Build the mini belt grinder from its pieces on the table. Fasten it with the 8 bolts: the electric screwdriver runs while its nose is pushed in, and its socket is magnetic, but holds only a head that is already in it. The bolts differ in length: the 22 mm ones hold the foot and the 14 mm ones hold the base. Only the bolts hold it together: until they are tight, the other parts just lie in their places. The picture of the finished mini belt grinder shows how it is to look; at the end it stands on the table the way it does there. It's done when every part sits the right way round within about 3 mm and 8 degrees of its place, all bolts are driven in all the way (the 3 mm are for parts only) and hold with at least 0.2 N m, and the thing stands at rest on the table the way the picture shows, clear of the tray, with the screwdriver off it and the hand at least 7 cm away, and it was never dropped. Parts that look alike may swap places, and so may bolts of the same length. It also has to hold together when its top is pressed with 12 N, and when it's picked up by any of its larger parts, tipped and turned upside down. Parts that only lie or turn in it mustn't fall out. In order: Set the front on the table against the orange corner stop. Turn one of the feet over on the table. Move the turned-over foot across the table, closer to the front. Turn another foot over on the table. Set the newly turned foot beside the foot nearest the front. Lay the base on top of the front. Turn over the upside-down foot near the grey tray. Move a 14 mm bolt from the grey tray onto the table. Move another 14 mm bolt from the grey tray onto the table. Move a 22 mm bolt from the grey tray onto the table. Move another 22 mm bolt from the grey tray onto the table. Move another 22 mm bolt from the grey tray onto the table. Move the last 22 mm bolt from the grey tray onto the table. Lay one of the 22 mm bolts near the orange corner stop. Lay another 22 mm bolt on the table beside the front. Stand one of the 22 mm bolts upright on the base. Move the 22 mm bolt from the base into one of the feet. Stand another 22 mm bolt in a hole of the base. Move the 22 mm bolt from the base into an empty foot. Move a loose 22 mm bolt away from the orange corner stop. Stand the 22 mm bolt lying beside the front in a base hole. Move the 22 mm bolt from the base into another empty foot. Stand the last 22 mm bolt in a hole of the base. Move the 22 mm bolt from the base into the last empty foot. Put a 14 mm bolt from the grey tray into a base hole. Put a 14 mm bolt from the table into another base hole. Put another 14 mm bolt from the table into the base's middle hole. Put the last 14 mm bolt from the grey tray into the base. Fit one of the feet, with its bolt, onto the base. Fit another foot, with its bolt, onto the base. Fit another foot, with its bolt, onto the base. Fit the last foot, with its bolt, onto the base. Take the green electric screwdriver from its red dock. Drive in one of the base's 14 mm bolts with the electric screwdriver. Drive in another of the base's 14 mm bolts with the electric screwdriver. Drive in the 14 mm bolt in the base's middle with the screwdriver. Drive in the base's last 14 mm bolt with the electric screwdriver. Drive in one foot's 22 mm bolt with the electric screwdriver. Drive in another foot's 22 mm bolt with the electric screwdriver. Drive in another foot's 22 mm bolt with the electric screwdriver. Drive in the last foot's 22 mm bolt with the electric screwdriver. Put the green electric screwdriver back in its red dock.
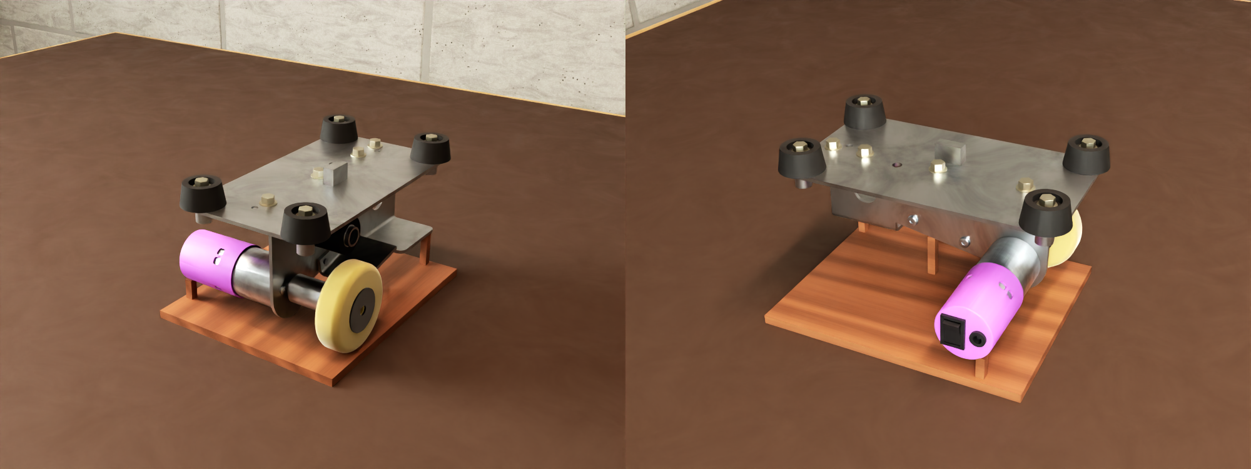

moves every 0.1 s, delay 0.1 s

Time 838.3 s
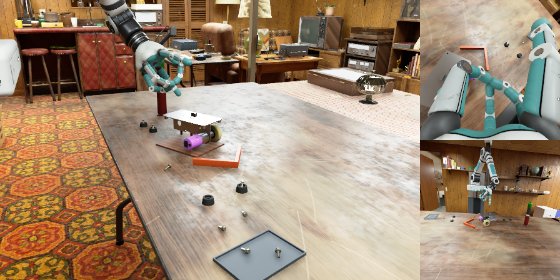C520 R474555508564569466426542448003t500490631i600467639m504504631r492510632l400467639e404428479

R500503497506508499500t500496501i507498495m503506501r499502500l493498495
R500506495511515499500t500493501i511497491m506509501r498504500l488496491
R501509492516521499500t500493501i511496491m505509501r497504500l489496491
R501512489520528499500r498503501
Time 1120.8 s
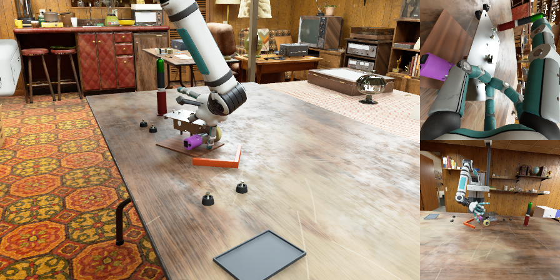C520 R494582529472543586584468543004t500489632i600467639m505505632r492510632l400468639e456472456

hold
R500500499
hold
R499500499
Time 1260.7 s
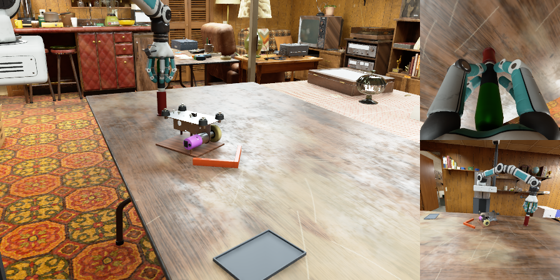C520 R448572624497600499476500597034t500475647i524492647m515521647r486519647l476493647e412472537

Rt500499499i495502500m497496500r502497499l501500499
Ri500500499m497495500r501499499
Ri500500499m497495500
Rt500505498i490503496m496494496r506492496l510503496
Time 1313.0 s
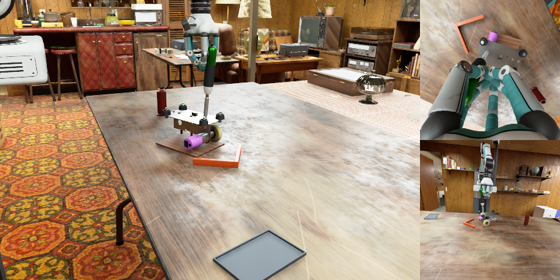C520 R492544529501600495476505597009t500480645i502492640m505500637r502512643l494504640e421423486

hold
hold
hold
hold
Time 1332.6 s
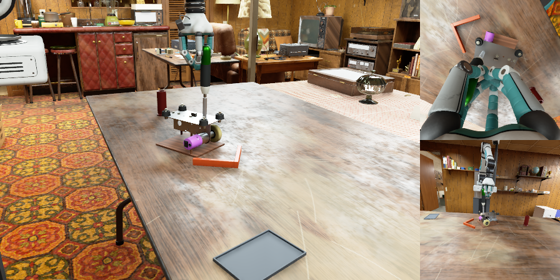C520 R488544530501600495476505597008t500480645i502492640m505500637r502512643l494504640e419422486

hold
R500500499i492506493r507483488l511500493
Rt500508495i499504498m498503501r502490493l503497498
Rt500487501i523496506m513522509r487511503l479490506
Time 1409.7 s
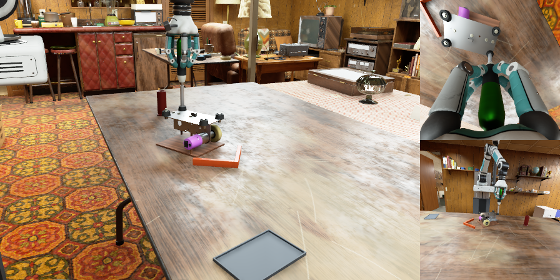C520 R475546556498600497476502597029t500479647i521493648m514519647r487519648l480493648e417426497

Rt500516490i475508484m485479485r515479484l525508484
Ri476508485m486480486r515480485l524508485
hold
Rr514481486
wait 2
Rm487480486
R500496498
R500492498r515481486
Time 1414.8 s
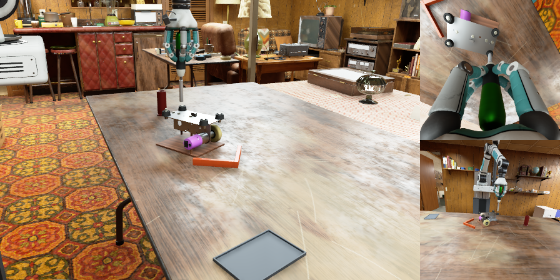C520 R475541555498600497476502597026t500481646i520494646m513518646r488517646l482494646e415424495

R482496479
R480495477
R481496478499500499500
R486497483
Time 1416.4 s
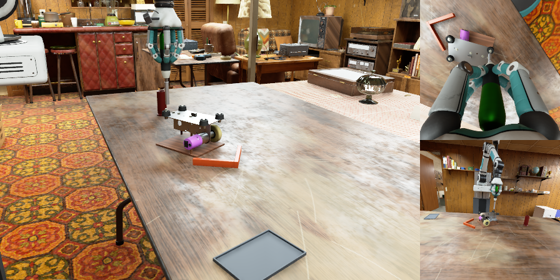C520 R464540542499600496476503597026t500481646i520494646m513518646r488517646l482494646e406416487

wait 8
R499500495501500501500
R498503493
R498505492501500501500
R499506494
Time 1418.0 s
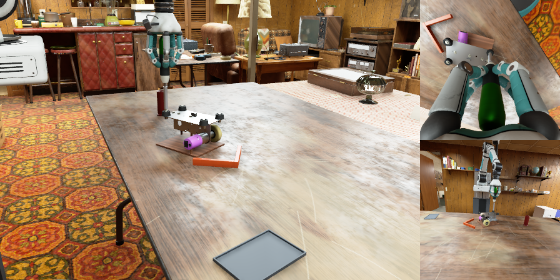C520 R463544540498600498476501597026t500481646i520494646m513518646r488517646l482494646e407416486

R499502499i478510486
R499502499
hold
R499501499
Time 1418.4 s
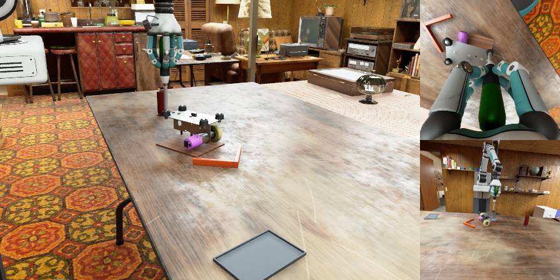C520 R463544540498600498476501597026t500481646i520494646m513518646r488517646l482494646e408416487

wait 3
R499502498
R499503498i479511487
R499504498
Rm487479485
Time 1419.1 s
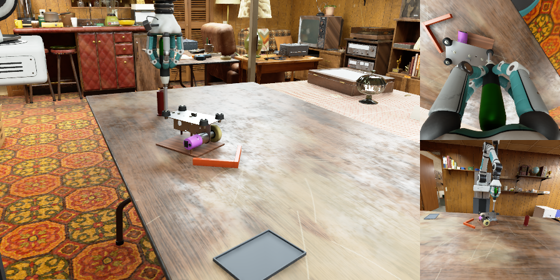C520 R463545540498600498476501597026t500481646i520494646m513518646r488518646l482495646e408417487

R499502499
R499503499
R499503498r515481485
R499504498
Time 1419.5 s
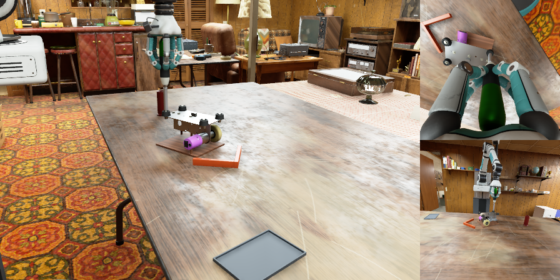C520 R463546540498600498476501597026t500481645i520494646m513518646r488518646l482495646e408417487

hold
Rr515481486
R499504499
hold
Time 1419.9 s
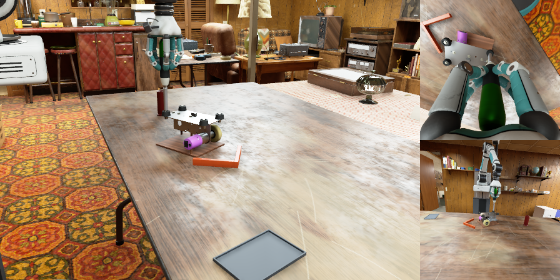C520 R463546540498600498476501597026t500481645i520494646m513518646r488517646l482495646e408417487

R499504498
hold
R499504498
R499505498
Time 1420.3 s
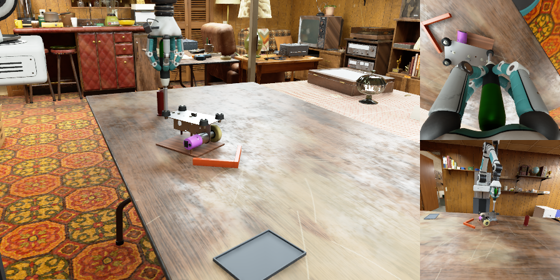C520 R463546540498600498476501597026t500481645i520494646m513518646r488517646l482495646e409417488

hold
hold
hold
R498505498
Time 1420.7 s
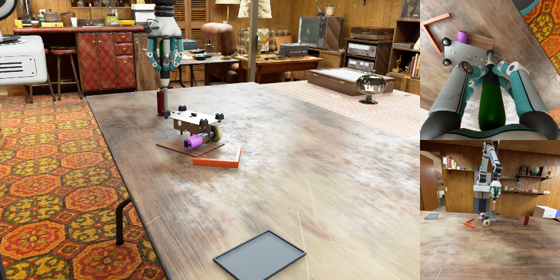C520 R463546540498600498476501597026t500481645i520494646m513518646r488517646l482495646e409417488

hold
R499505498
hold
hold
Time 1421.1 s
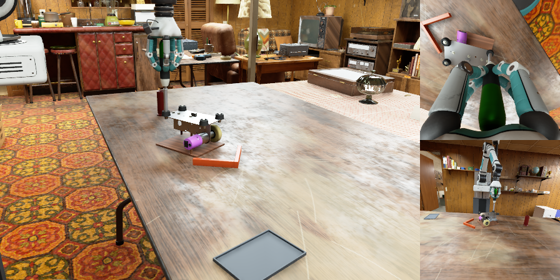C520 R463547540498600498476501597026t500481645i520494646m513518646r488517646l482495646e409417488

hold
hold
R499505498
hold
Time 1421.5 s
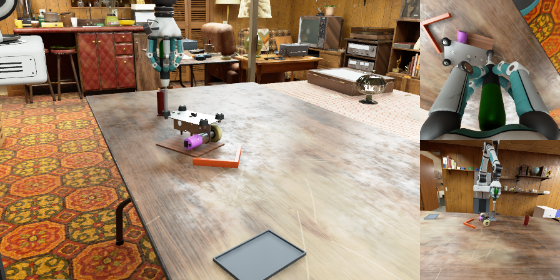C520 R463547540498600498476501597026t500481645i520494646m513518646r488518646l482495646e409417488

hold
R499505498
hold
Rt501514493
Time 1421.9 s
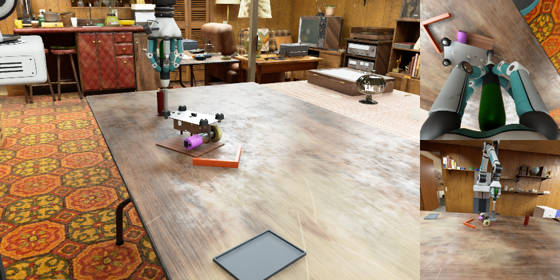C520 R463547540498600498476501597026t500481645i520494646m513518646r488518646l482495646e409418488

R499505498
hold
hold
hold
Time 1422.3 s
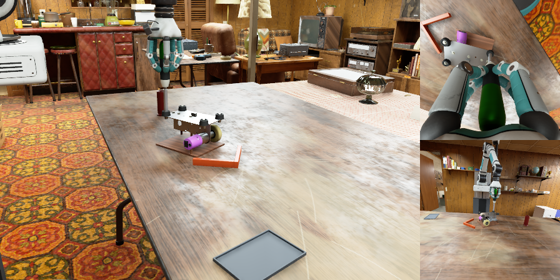C520 R463547540498600498476501597026t500481646i520494646m513518646r488517646l482495646e409418488

R499505498
Rt501514492
Rl520507488
hold
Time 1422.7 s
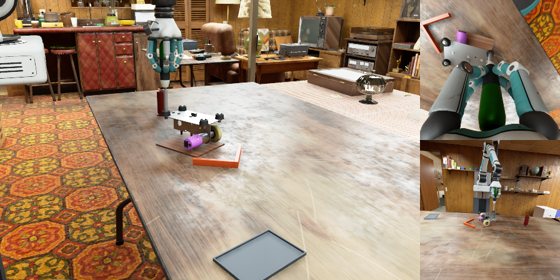C520 R463548540498600498476501597026t500481646i520494646m513518646r488518646l482495646e409418488

R499505498t501514492i479514486m484481485r512478485l521504488
R499504499t501514492i486524488m475490487r501473487l522489490
Rt501514492i490528489m472495489r494470488l522478492
R499504499t501514492m470497489r492469488l523475491
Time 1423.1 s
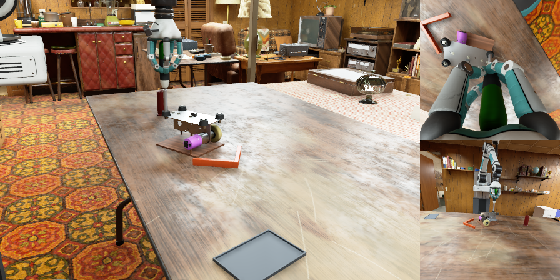C520 R463548540498600498475501597026t500482645i512485644m520508643r499522644l481506644e409418488

Rt501515491m474495488l527482487
Rt501515491i488521489m482490489r509474485l530492485
Rt501516491i489509492m492486490r519481485l529511483
Ri495493499m497483491r524484485l514526489
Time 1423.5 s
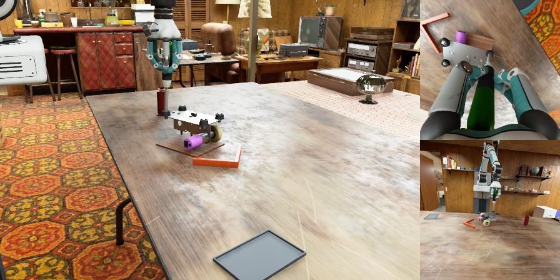C520 R463548540498600499476501597026t500481645i512508640m502518642r477512646l487479644e409418488

Ri495489500m498482491r525484485l512529489
Ri493488499r525484485l512531488
Ri491489498m495483491l512532487
Rt500516491i488489497l513533487
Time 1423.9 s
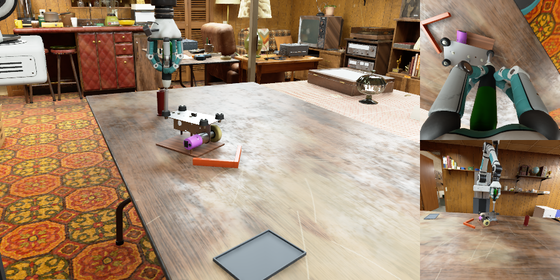C520 R464548540499600499476501597025t500481646i515504642m509516644r484517646l485483646e409418488

Ri486489496r517478484l513533486
R499503498i484489495m488485489
R500499498t500514492m484488489r511473484l516527485
R500495498i486499493m481491489r506470484l519522485
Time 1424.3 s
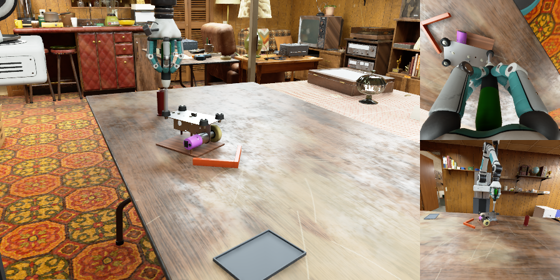C520 R463548540498600498476501597025t500484644i514493645m516511644r494524646l479495647e409418488

R499492499t500511493i490506494m479492489r501467484l522516485
R499490499i492507494m478493489r500466483
R499487499i493508495m478494489r500465483l523514484
R499488499
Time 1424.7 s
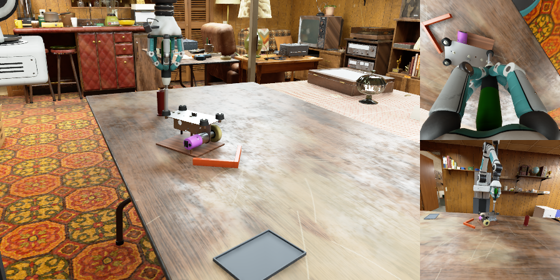C520 R464545540498600498476501597024t500484644i513492644m515512644r493524646l478494648e408417487

Rt501510494i494506496m480494490r503466482l524518482
Ri495505497l524521482
Ri495503497r508467481l524523481
Rt500509495i496503498
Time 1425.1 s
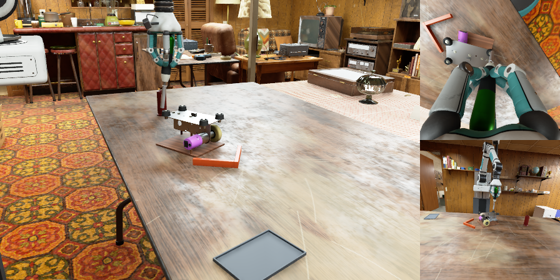C520 R463543540498600498476501597024t500485644i513495644m511514644r486523648l478491648e407416486

hold
Ri497503498m483492490
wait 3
Ri498503499m483492491
Rt500508496l525523480
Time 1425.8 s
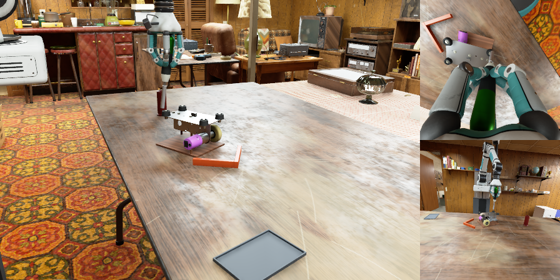C520 R463543540498600498476501597024t500485644i513495644m511514644r486523648l478491648e407416486

Rr510467481
hold
Rt499508495
Rt499508495l525522480
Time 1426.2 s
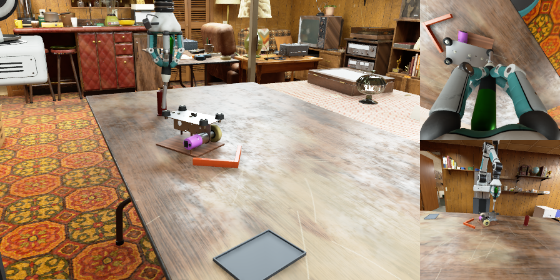C520 R463543540498600498476501597024t500485644i513496645m511515644r487523648l478491648e407416486

Rt499508496
Rt499508496
Rt499508496m484492490
Rt499508496l526522480
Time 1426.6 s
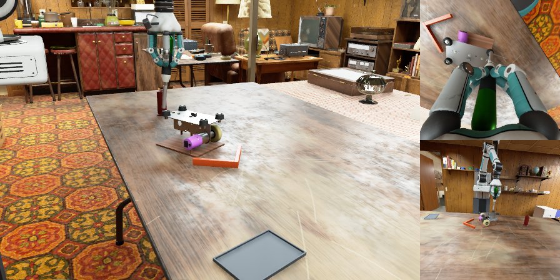C520 R463543540498600498476501597024t500485644i513496645m511515644r487523648l478491648e407416486

Rt499508496
Rt499508496
Rt498507496m484492491
Rt498507496i498503499r510468481
Rt498507496
Rt498507496
Rt498507496
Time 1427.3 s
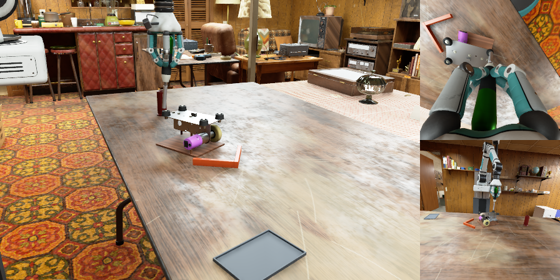C520 R463543540498600498476501597024t500484644i513496645m511515645r487523648l478491648e407416486

Rt498507496
Rt498507496i498503498
Rt498507496
Rt498507496
Rt498507496
Rt498507496
Rt498507496i498502499
Rt498507496
Rt498507496
Rt498507496
Rt498507496
Rt498507496
Rt498507496
Rt498507496m485492491
Rt498507496
Rt498507496
Rt498507496
Rt498507496
Rt498507495i498501498l526521479
Rt498507495
Rt498507496
Rt498507496
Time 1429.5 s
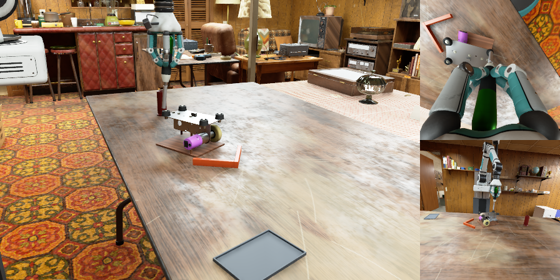C520 R463543540498600498476501597024t500484644i514496644m511515645r487523648l478491648e407416486

Rt498507496i498502499
Rt498507496
Rt498507496
Rt498507496
Rt498507497
Rt498507497
Rt498507496
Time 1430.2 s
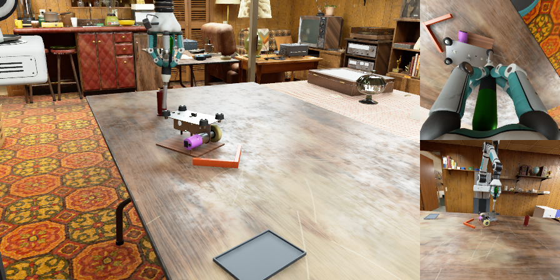C520 R463543540498600498476501597024t500484644i514496644m511515645r487523648l478491648e407416486

Rt498507496i497501499m484492491
Rt498507496
Rt498507496
Rt498507496
Rt498507496
Rt498507496
Rt498507496
Rt498507496
Rt498507496
Rt498507496
Rt498507496
Rt498507496
Rt498507496
Rt498507496
Rt498507496
Rt498507496
Rt498507496
Rt498507496
Rt498507496
Rt498507496
Rt498507496
Rt498507496
Rt498507496
Rt498507496
Rt498507496
Rt498507496
Rt498507496
Rt498507496
Rt498507496i498502499
Rt498507496
Rt498507496
Rt498507496
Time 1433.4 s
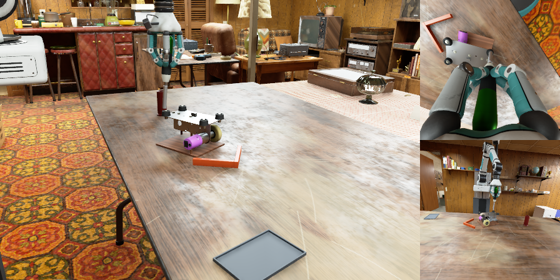C520 R463543540498600498476501597024t500484644i514496645m511515645r487523648l478491648e407416486

Rt498507496
Rt498507496
Rt498507496
Rt498507496
Rt498507496
R499496499t498507496
R499491499t498507496
R499487502t498507496
R497490515t498507496
R495495530501500499500t498507496l526522480
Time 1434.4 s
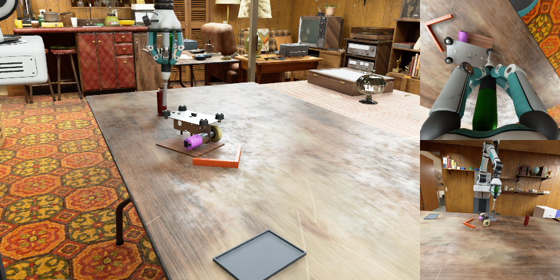C520 R463541541498600498476501597024t500484644i514496645m511515645r487523648l478491648e406416486

R494500541t498507496
R492501547501500498500t498507496
R490501548502500498500t498507496
R490501548502500498500t498507496
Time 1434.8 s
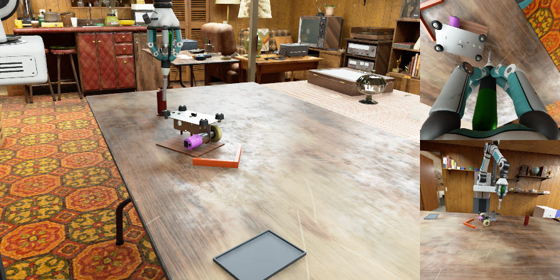C520 R461541557500600499476501597024t500484644i514496645m511515645r487523648l478491648e407419494

R491501547502500498500t498507496
R491500548t498507496i498501498
R490500548502500498500t498507496
R489500547502500498500t498507496
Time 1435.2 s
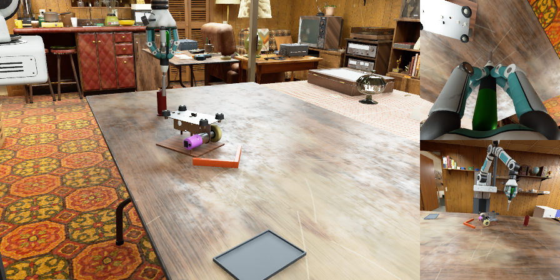C520 R456542578502600500476500597024t500484644i514496645m511515645r487523648l478491648e408426505

R489501548502500498500t498507496
R490501549502500498500t498507496
R492501548t498507496
R492499546502500499500t498507496
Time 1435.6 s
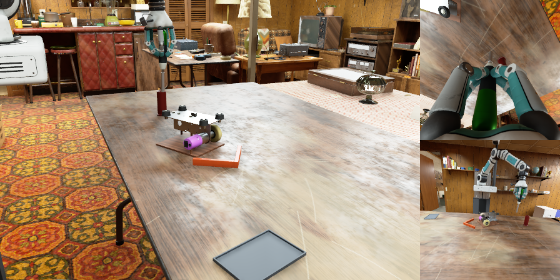C520 R452543600505600502476499597024t500484644i514496644m511515645r487523648l478491648e407435517

R492500541502500498500t498507496
R493501535t498507496
R495501526t498507496
R497499517502500499500t498507496
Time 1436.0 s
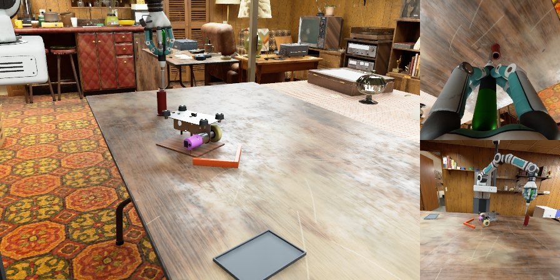C520 R449544618507600503476499597024t500484644i514496644m511515645r487523648l478491648e407448527

R498498507t498507496
Rt498507496
Rt498507496
Rt498507496i497501499
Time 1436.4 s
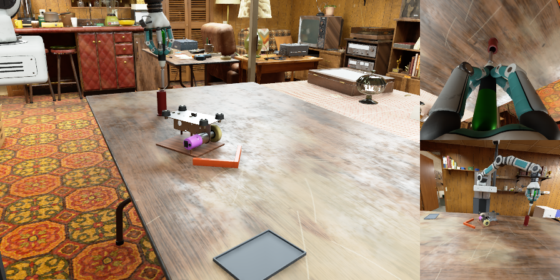C520 R448545623507600504476498597024t500484644i514496644m511515645r487523648l478491648e407452530

Rt498507496
Rt498507496
Rt498507496
Rt498507496
Rt498507496
Rt498507496
Rt498507496
Rt498507496
Rt498507496
Rt498507496
Rt498507496
Rt498507496
Rt498507496
Rt498507496
Rt498507496
Rt498507496
Rt498507496
Rt498507496
R498499498t498507496
R495503497501500500500t498507496
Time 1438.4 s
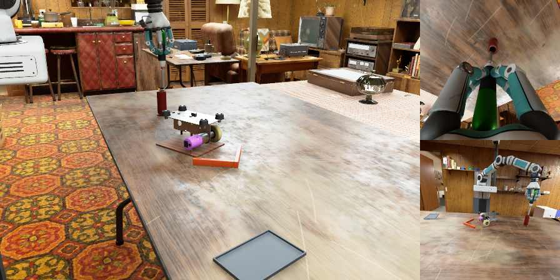C520 R448545623507600504476497597024t500484644i514496644m511515645r487523648l478491648e407451530

R493508496t498507496
R494516496501500499500t498507496
R496523498t498507496
R498527499501500500500t498507496
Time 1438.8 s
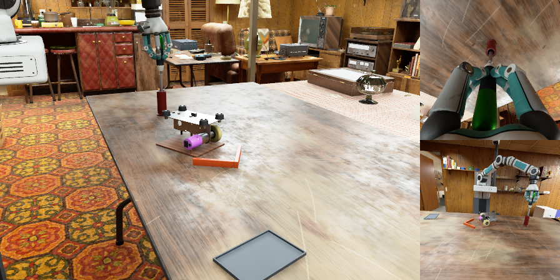C520 R446549623508600505476497597024t500484644i514496644m511515645r487523648l478491648e406451530

R500526499t498507496
R500523498t498507496
R499518497t498507496
R499513498t498507496
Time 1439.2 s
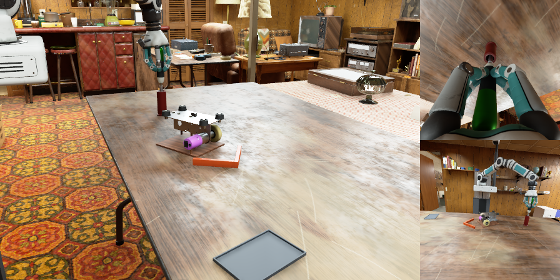C520 R446562623508600506476496597024t500484644i514496644m511515645r487523648l478491648e407456532

R500507498t498507496
R500503498t498507496
Rt498507496
Rt498507496
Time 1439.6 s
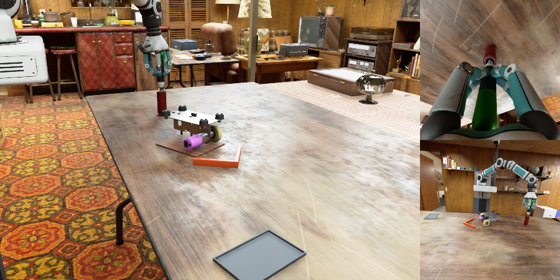C520 R446566622508600506476496597024t500484644i514496644m511515645r487523648l478491648e407458533

Rt498507496
Rt498507496
R499499499t500511493i483505488m488485488r515474484l527511483
R499501499
R499503498
R500503498r514474484
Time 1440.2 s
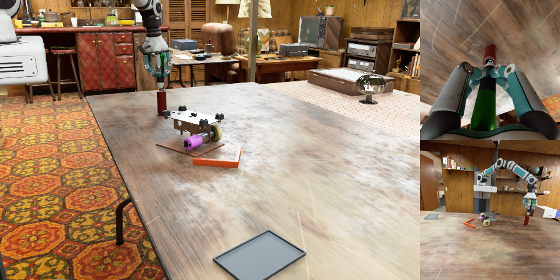C520 R446567623508600506476496597024t500485644i512496643m512513644r488523647l479490648e407458533

R500503498
R500503499
R499503499
R499503499
